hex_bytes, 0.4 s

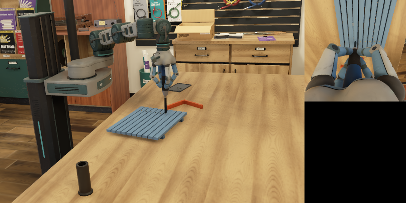R 32 469 1610, 0 100 -2, -29 2 96, 24, tips 0 -22 155, 20 0 155, 0 21 155, -21 0 155. Base. Camera 1400, -2 32 95, 100 5 0

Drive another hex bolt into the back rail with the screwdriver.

805800824800800800F15800800800800800800800800800800800800800800800
